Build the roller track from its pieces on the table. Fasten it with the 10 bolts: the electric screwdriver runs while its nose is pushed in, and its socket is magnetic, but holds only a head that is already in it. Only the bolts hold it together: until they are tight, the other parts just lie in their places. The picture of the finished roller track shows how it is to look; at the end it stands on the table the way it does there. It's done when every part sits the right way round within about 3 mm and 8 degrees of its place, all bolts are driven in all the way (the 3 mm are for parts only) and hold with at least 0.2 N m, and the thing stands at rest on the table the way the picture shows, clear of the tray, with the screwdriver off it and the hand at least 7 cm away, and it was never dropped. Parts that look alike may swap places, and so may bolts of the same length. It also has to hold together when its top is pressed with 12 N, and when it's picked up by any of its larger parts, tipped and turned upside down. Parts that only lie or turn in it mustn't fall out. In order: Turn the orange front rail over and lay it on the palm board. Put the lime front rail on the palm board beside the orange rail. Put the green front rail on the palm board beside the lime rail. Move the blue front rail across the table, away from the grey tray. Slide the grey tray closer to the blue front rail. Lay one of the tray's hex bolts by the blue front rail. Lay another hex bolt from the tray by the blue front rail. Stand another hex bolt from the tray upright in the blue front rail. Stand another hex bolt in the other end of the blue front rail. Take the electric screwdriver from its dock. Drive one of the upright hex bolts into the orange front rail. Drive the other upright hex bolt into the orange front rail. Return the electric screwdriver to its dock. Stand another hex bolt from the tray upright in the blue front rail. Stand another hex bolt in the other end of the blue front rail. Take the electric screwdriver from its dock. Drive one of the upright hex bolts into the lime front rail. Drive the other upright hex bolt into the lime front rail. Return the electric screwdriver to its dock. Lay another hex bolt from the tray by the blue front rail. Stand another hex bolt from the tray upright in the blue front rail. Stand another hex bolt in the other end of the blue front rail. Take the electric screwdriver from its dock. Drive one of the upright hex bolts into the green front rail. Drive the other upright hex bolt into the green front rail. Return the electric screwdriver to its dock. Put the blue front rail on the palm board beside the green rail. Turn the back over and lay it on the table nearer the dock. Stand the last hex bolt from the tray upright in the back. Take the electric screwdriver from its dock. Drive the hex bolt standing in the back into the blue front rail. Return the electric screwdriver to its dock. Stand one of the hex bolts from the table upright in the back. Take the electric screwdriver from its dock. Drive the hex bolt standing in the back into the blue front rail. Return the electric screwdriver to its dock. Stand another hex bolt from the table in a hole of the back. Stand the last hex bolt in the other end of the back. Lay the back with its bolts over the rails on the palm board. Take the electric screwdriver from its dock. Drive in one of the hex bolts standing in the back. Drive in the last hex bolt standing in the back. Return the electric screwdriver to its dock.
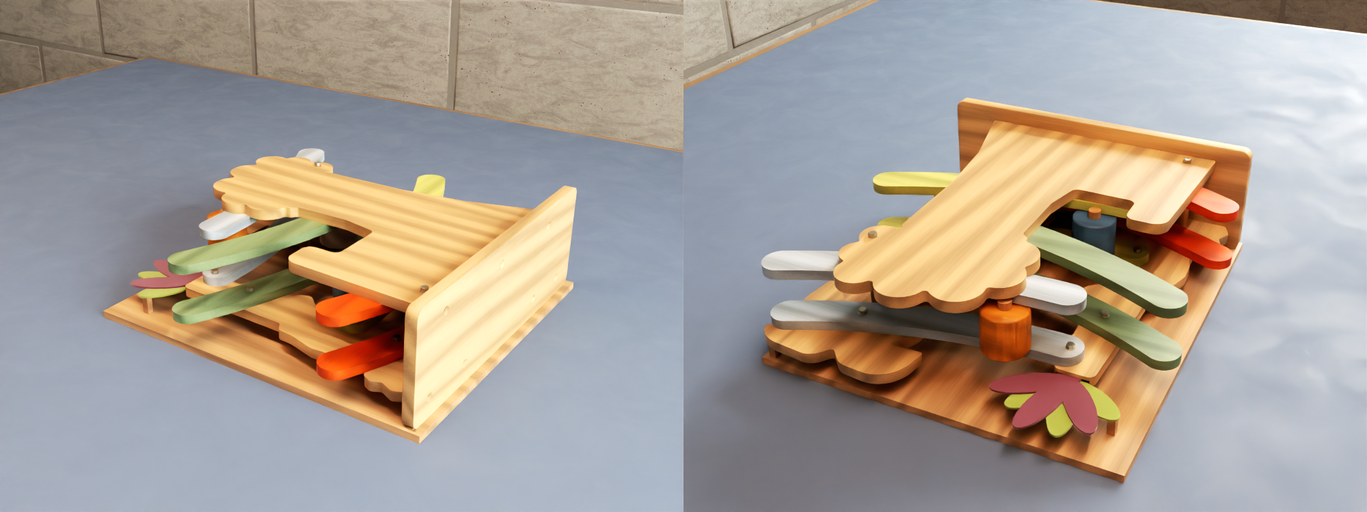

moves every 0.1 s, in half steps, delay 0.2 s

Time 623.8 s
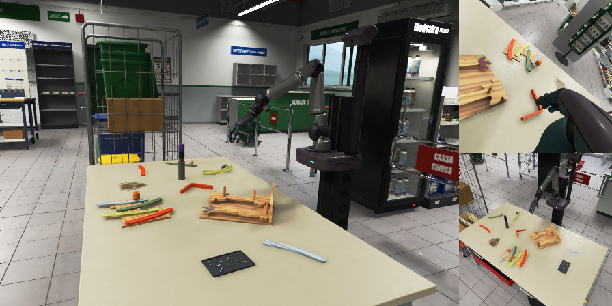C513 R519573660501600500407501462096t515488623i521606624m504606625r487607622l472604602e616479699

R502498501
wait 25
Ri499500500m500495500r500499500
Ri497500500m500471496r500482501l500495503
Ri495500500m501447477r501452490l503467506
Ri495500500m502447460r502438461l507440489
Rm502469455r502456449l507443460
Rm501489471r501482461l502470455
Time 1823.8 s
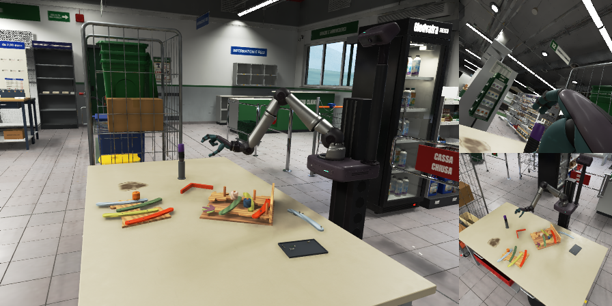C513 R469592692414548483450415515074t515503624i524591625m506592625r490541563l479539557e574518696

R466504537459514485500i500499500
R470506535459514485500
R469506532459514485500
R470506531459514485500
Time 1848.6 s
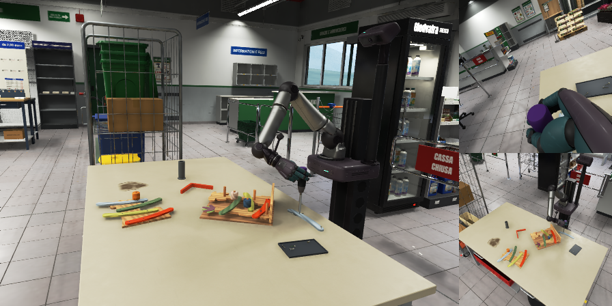C513 R587597583586549512513501401003t516540623i523559625m506559624r490543555l478542551e573509651

R509510479514500504500
R507510478513500506500
R504510486509500504500
R503508495
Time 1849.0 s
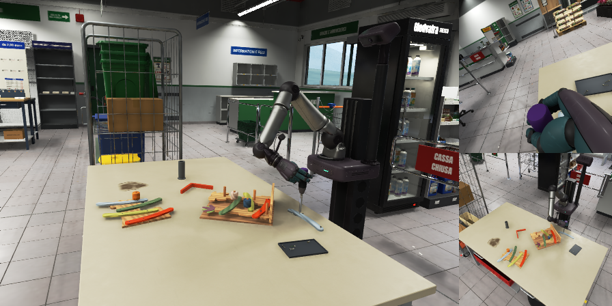C513 R587598580585550515513507401003t517540623i523558625m506559624r490543556l478542551e574509648

hold
R502506504
hold
Rt499507498
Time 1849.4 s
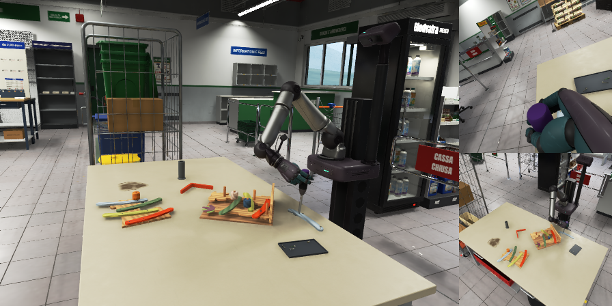C513 R588599579584551516513510401003t518541623i523559625m506558624r490543555l478542551e575509646

R502498504
R503490502
R504484501t498507497i499494498m500499499
R503480499e512490496
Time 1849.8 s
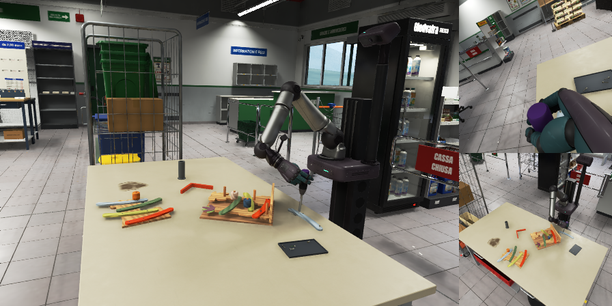C513 R588599579584551517513510401003t518541623i523558625m506558624r490543555l478542551e575509646

R503474499
R503468499i500497499m500498499
R504466498t500507498
R505464496
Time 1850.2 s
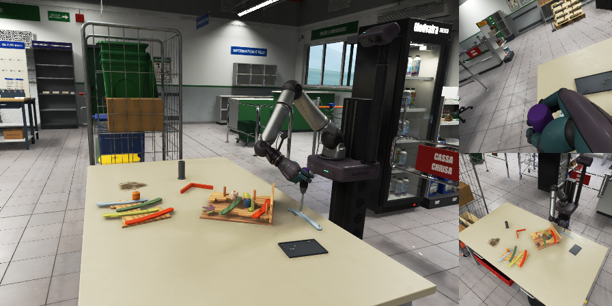C513 R588596578585551517513510401001t516541622i523556624m506558624r490543556l478542551e577506646

R506466494
R508470496
R507480497m500497499
hold
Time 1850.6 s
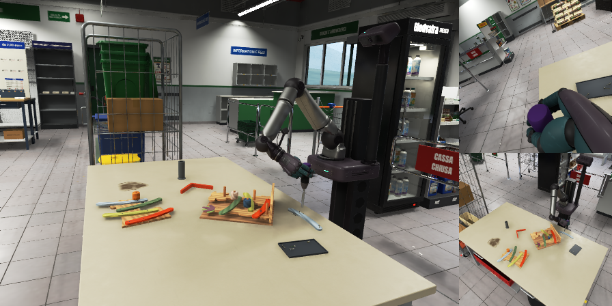C513 R589590577585551516513510401001t517542622i523556624m506558624r490543556l478542551e580504647

hold
hold
hold
hold
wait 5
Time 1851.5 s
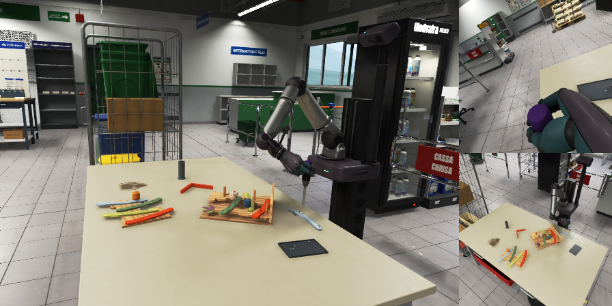C513 R589589577585551516513510401000t517542622i523556624m506558624r490543556l478542551e581503647

hold
hold
hold
hold
hold
hold
hold
hold
hold
hold
hold
hold
hold
hold
hold
hold
hold
Rm499497498
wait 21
Rm500497499
hold
hold
hold
Rt499506498
hold
hold
R499496504
R500494507499500502500m500497498
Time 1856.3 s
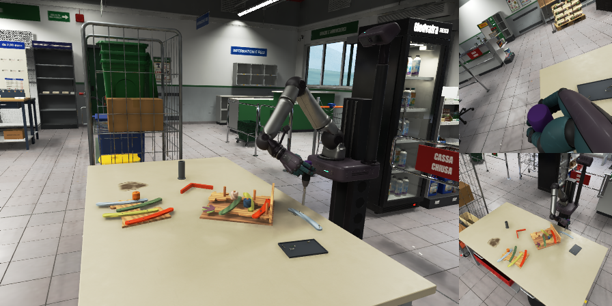C513 R589589577585551516513510401001t516541622i523556624m506558624r490543556l478542551e581503647

R500494514494500501500
R500496522492500502500t500506498
R499500528487500501500
R496508531487500501500
R497514529487500501500
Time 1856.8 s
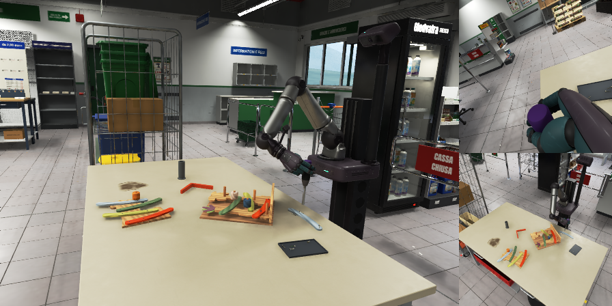C513 R589588579584551515513507401001t516541622i523556624m506558624r490543556l478542551e581502649

R497520522
R500520514496500499500
R500516507
R501510506
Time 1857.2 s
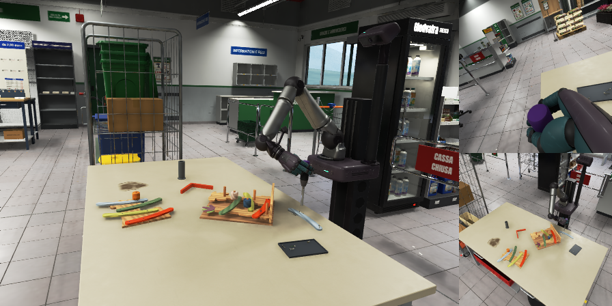C513 R589591583584553511513501401000t516542622i523556624m506558624r490543556l478542551e579504652

R501504503
hold
hold
hold
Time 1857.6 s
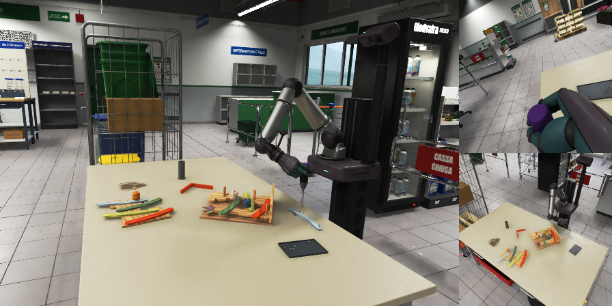C513 R589593584585552511513501401000t516542622i523556624m506558624r490543556l478542551e578505652

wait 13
R499500504t501507498
R492504509
R491510511
R492512509
R497512505t500506498i499497500
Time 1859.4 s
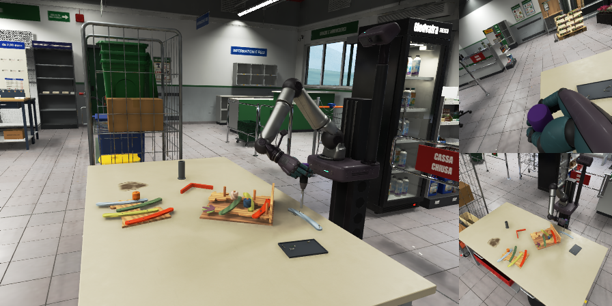C513 R588594584585552511513501401000t517542622i523556624m506558624r490543556l478542551e577505652

R499510502
Ri499496499
R502502501m500496499
hold
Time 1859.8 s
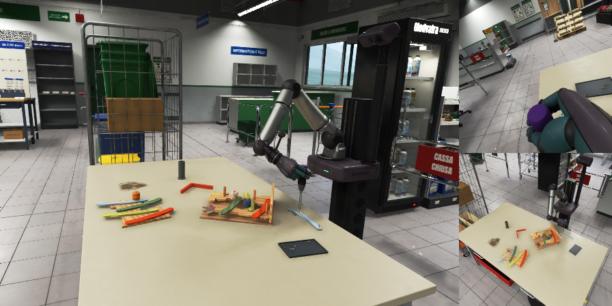C513 R587596585585552511513501401000t517542622i523557625m506558624r490543556l478542551e576507652

Rt500507498
hold
hold
R501498503
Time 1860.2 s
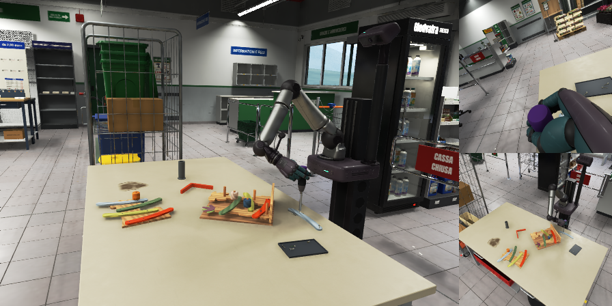C513 R587597585585552511513501401000t516542623i523556624m506557624r490543556l478542551e575507652

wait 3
R501500503
R501502503
R502504501
R502504501
R503504507498502503500
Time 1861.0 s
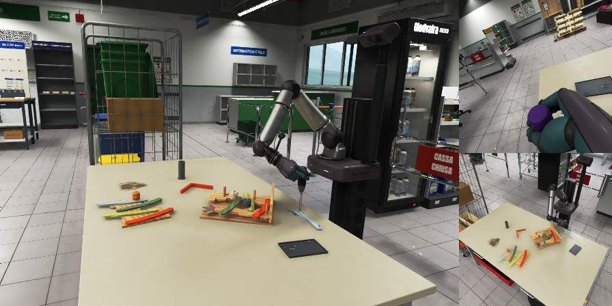C513 R587597585585552511513501401000t516542623i523556624m506557624r490543556l478542551e575507652

R506504513492502504500
R509506523488502507500
R510508525486500507500
R509512523487500506500
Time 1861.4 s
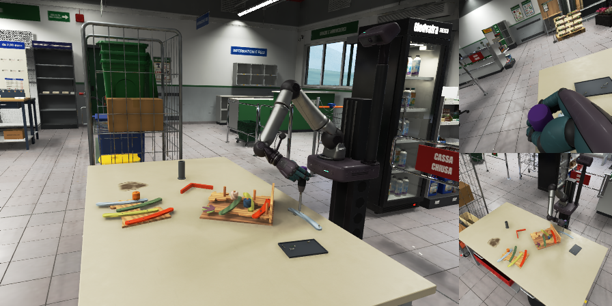C513 R588598586583554509512498401000t517542623i523556624m506556624r490543555l478542551e575507653

R505512515
R503512507
R501508503t499507497
hold
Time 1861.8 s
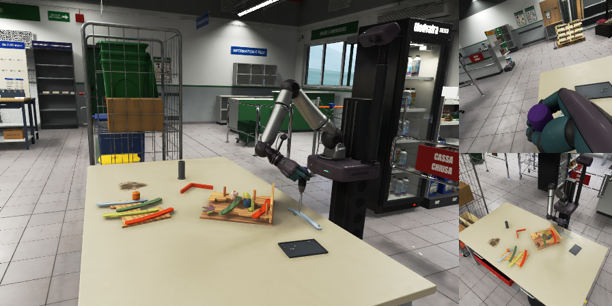C513 R589600589582557506512492401000t517542623i523556624m506556624r490543555l478542551e575507656

hold
R502502504t498507498
R502496504
R504490505
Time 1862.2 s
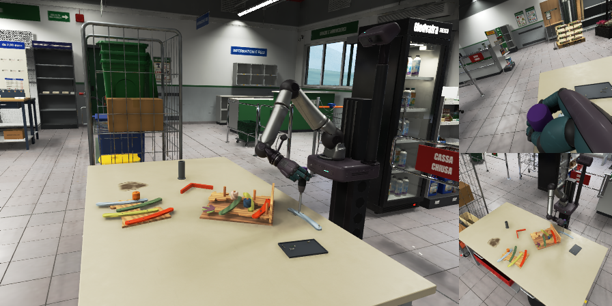C513 R589600589582557506512492401000t518543622i523556624m506556624r490543555l478542551e575507656

R502486504
R502480504
R505474503
R505470503
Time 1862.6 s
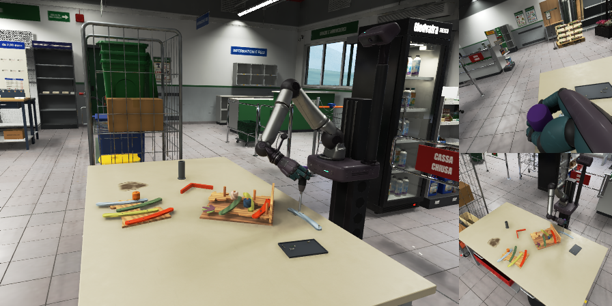C513 R589598589582557506512493401000t517542623i523556624m506557624r490543556l478542551e576505656

R506468502
R504466501
R507468500
R506474499
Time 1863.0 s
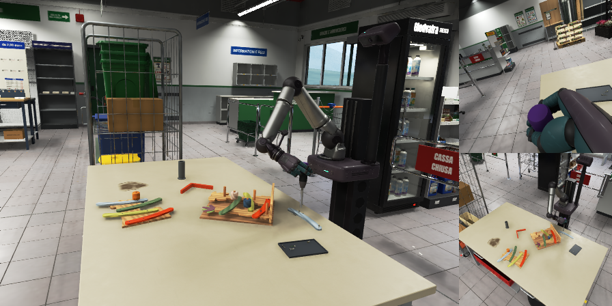C513 R590593589582557506512493401000t517542623i523556624m506557624r490543556l478542551e580502657

R504482501
hold
hold
hold
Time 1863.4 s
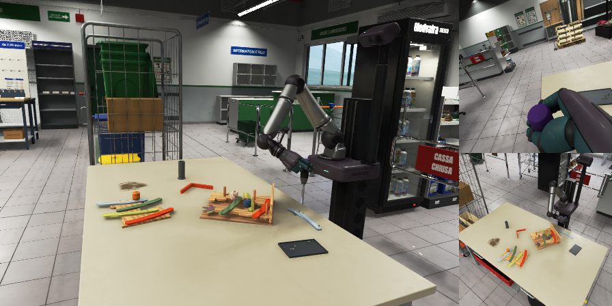C513 R590590589582557506512493401000t517542623i523556624m506557624r490543556l478542551e582501658

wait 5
Ri500498500
hold
Rt498508497
Ri500496499
hold
hold
Rt499507497i499497499
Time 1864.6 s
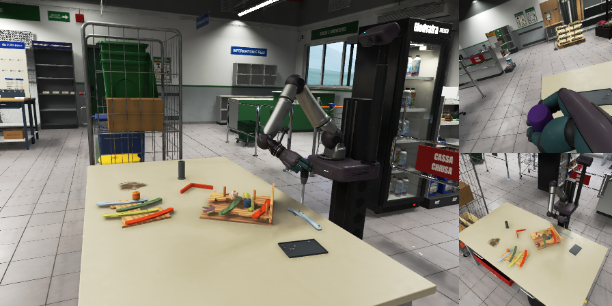C513 R590590589582557506512493401000t516542623i524556625m506557624r490543556l478542551e582501658

hold
Rt499508497
hold
hold
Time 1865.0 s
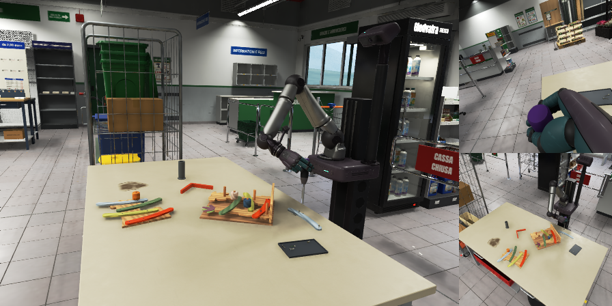C513 R590590589582557506512493401000t516542622i523556625m506557624r490543556l478542551e582501658

hold
hold
Rt500507497
hold
hold
Rt499507498
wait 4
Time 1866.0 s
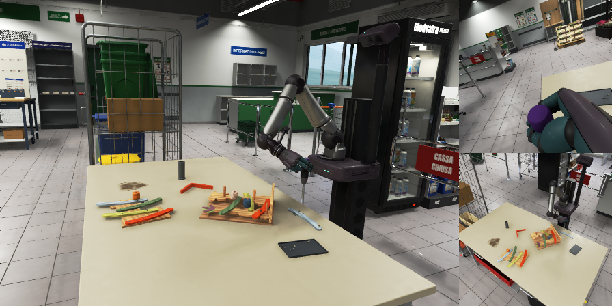C513 R590590589582557506512493401000t516542622i523556625m506556624r490543556l478542551e582501658

hold
Rt500508497
hold
hold
hold
hold
hold
hold
hold
hold
Rt500507498
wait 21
R500496500
R498494496502500501500
R497492491504500501500
R497494483508498498500
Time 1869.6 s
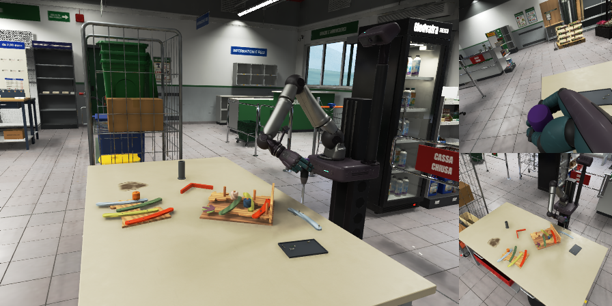C513 R590589589582557506512493401000t516542623i523556625m506556624r490543556l478542551e582501658

R497500479509498497500
R494510477511498498500
R493516481508500498500
R494522487
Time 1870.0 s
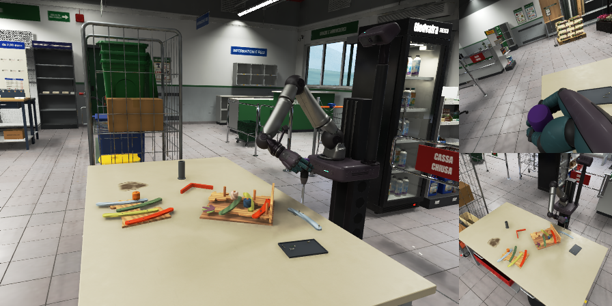C513 R589590585583555510513498401000t516542623i523556625m506556624r490543556l478542551e581502655

R499520494
R500514500
R501508503
hold
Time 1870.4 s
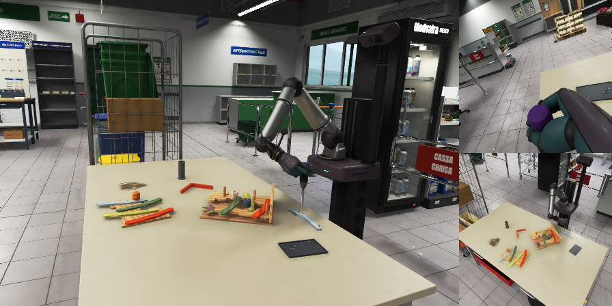C513 R589593583584554511513500401000t516542623i523556625m506556624r490543556l478542551e578505653

hold
Ri499497499
hold
hold
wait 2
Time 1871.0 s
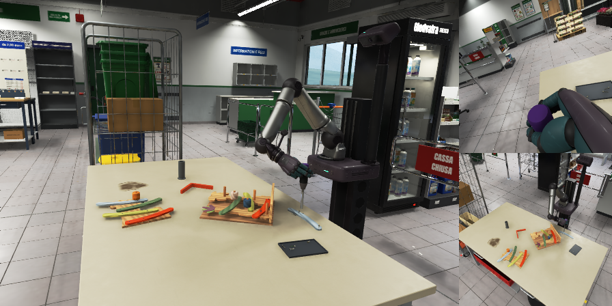C513 R589594583583554511513500401000t516542623i523556625m506556624r490543556l478542551e578505653

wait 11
R498498503502500501500
R493504507504500501500
R490510512
R492512512504500501500
R496510507
R499508502
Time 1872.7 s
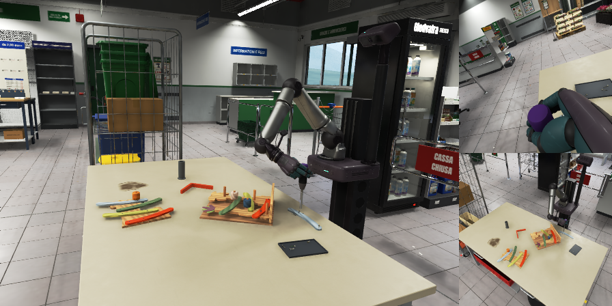C513 R587595584583554512513502401000t516542623i523556625m506556624r490543556l478542551e577506652

R500506500
Ri500497499
hold
hold
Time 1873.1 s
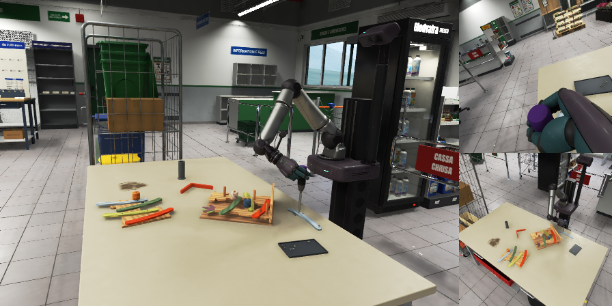C513 R587597585583554512513503401000t516542623i523556625m506556624r490543556l478542551e576506652

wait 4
R501498503
hold
R501500503497500501500
hold
R501502503
R501504503
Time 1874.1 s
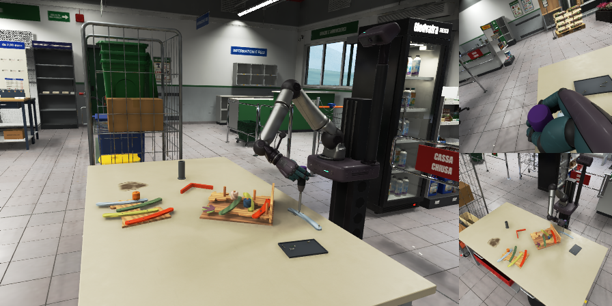C513 R587597585583554512513502401000t516542623i523555624m506556624r490543556l478542551e576507652

R504504505499502502500e502498494
R510506511496502507500m500498499
R516508515493500510500
R520510520490500512500
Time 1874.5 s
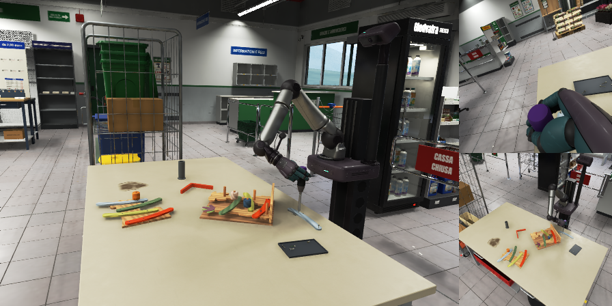C513 R587598585583555511512502401000t517542623i523556625m506556624r490543555l478542551e576506652

R517512518491500511500t499507497
R510512514
R503510507
hold
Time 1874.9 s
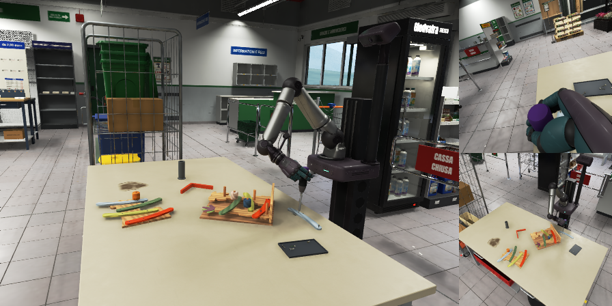C513 R590600588579561508512497401000t517543622i523556624m506556624r490543555l478542551e578504654

R502506501t498506498
R502506501500500500500
R503502502
R502496504
R501488506t497506498
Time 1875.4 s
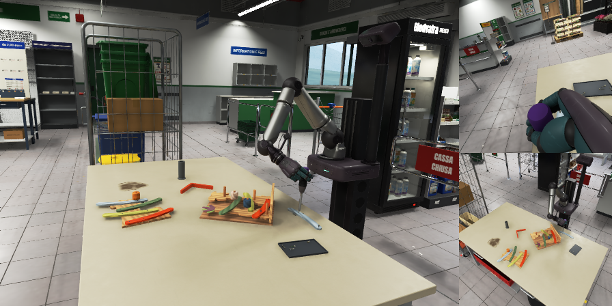C513 R590600588579561508512497401000t518543622i523556624m506556624r490543555l478542551e578504654

R503484507
R504480505
R505474503
R505468503
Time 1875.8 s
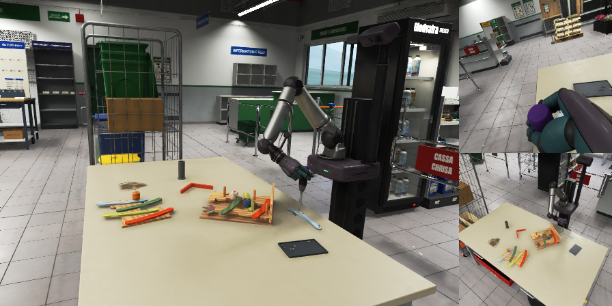C513 R590598588579561508512497401000t516542622i523555624m506557624r490543556l478542551e579503655

R505466503
R506468502
R508468498t499507498
R511474498
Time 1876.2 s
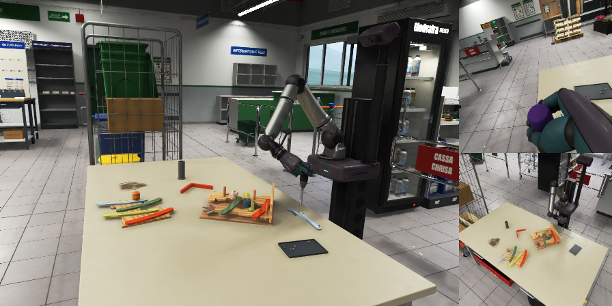C513 R591593588579561508512497401000t516542622i523555624m506557624r490543556l478542551e583500656

R508482498
Rt499507497
hold
hold
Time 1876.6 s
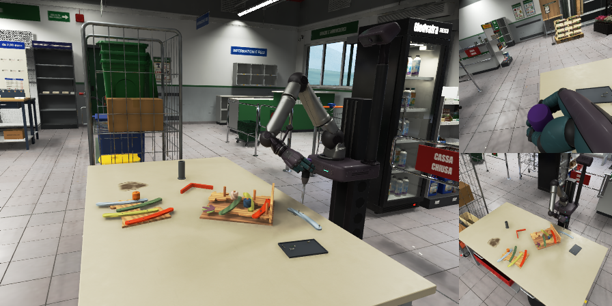C513 R592590588579561508512497401000t516542623i523555624m506557624r490543556l478542551e585498656

hold
hold
hold
hold
hold
hold
R501498503
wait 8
Rm499497498
hold
hold
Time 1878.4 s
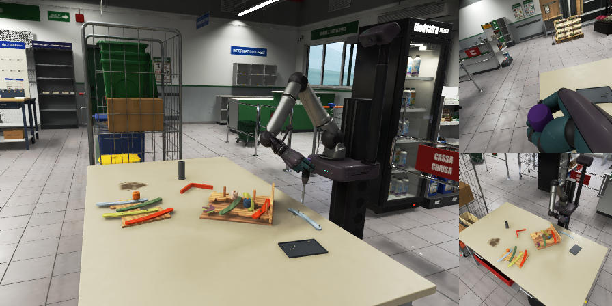C513 R592590588579561508512497401000t516543622i523555624m506557624r490543556l478542551e585498656

hold
hold
hold
hold
Rt499506498
hold
hold
Rm500498499
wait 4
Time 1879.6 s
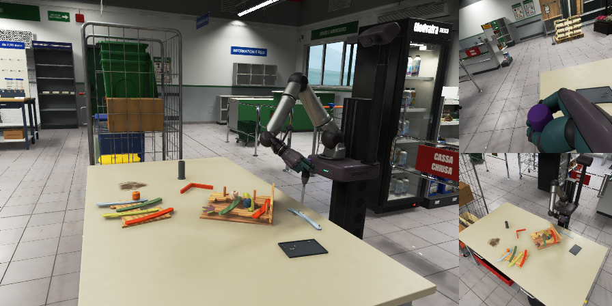C513 R592590588579561508512497401000t516542622i523555624m506557624r490543556l478542551e585498656

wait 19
Ri499496499
hold
hold
hold
hold
hold
hold
hold
hold
hold
hold
R498496499500500500500
R495492497501500498500
R489494491505500496500
R484498487506500494500
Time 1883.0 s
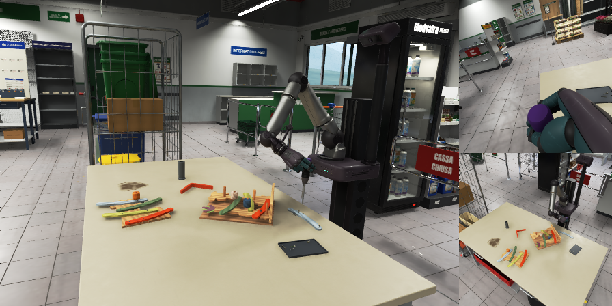C513 R592590588579560508512497401000t516542622i523555625m506557624r490543556l478542551e585498656

R484506485506498494500
R487512484504498493500
R492516487503498495500
R494518494502500497500
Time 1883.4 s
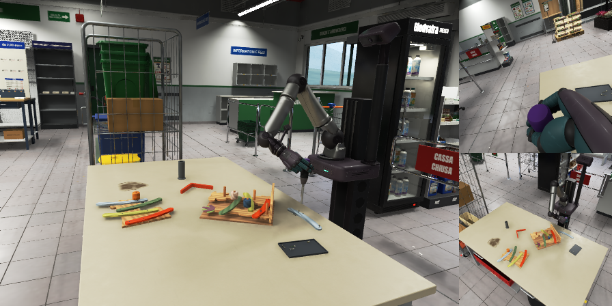C513 R589590585581557510513500401000t516542622i523555625m506557624r490543556l478542551e581501654

R498516499
R501512503
hold
hold
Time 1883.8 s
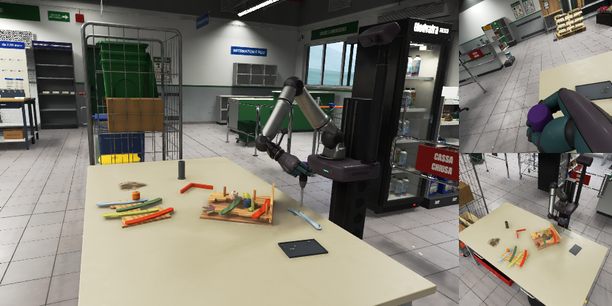C513 R588593584583555512513501401000t516542622i523555625m506557624r490543556l478542551e578504652

hold
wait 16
R498500503500500500500
R493506510503500499500
R489510517
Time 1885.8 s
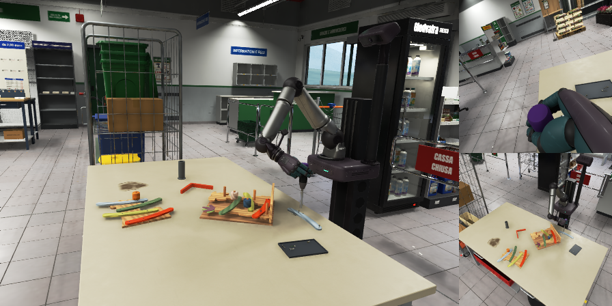C513 R588594584583555512513501401000t516542622i523555625m506557624r490543556l478542551e578504652

R491512513
R496510507
R501508503500500500500
R502506501
